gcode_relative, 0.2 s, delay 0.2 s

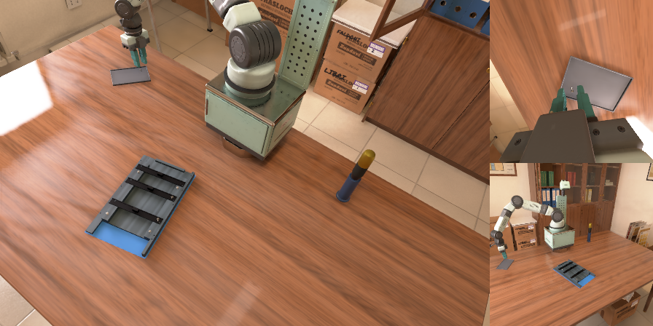R -13 -545 812, 2 14 -99, 100 -10 0, 24. Camera 781 397 1703, -56 -28 -78, -57 81 12

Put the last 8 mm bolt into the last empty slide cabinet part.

G91 G1 X-0.1 Y-0.1 Z-7.5 A0.0 B0.0 C0.0 S18.6
